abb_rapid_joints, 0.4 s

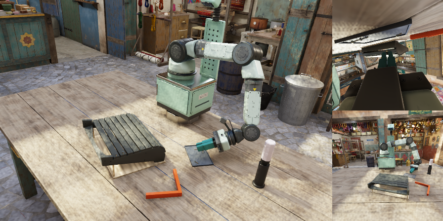R joints -91 75 -16 89 -37 69 -24, 235 315 62, 66 -64 -40, 70 71 0, 6. Camera 998 838 713, -63 -62 -47, -71 70 5
MoveAbsJ [-91.0,75.1,-15.7,88.7,-37.1,68.7,-24.3], vmax, fine, tool0;
g_MoveTo 6.3;

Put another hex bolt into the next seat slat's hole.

MoveAbsJ [-81.2,59.7,-15.2,96.9,-33.8,64.5,-30.0], vmax, fine, tool0;
g_MoveTo 5.2;
